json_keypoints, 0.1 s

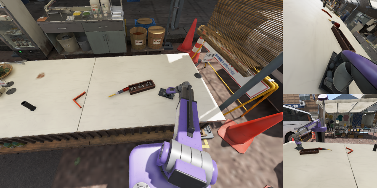R 614 -149 760, 0 1 -100, 47 88 1, 0, tips 17 36 104, 19 60 105, 6 36 87, -9 32 78, -18 33 70. Base. Head -5 54. Camera 29 164 1653, 59 -5 -81, -9 -100 0
{"arm": {"points": [614.7, -149.9, 879.6, 609.7, -157.6, 759.5, 619.1, -139.9, 759.6], "thumb": [17.5, 35.5, 103.8], "index": [18.5, 60.1, 104.6], "middle": [5.9, 35.8, 86.7], "ring": [-8.8, 31.7, 78.0], "little": [-18.5, 32.6, 69.8]}, "base": [0.0, 0.0, 0.000], "head": [-0.088, 0.942]}

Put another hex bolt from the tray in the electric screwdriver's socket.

{"arm": {"points": [616.2, -148.9, 878.8, 611.1, -156.7, 758.7, 620.6, -138.9, 758.8], "thumb": [17.5, 35.3, 103.9], "index": [17.7, 61.3, 105.7], "middle": [5.8, 36.0, 86.9], "ring": [-8.6, 31.2, 77.0], "little": [-18.3, 32.7, 70.3]}, "base": [0.0, -0.1, 0.000]}
